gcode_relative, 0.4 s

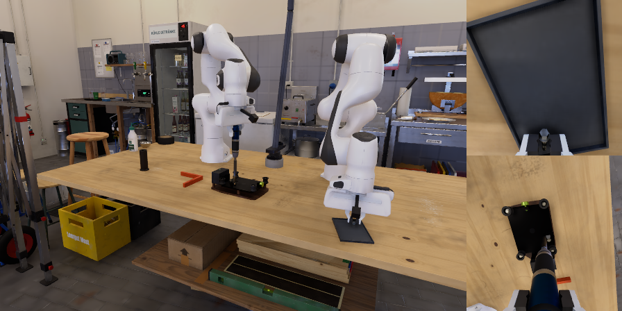R 459 -6 1018, 1 1 -100, 97 -26 0, 29. L 533 476 781, 0 0 -100, 9 -100 0, 11. Camera 1516 540 1229, -86 -45 -25, -47 88 0

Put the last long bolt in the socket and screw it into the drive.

T1 G91 G1 X-0.6 Y-0.4 Z-2.1 A0.0 B0.0 C0.0 S0.0
T2 G91 G1 X-0.1 Y0.1 Z0.3 A0.0 B0.0 C0.0 S25.8
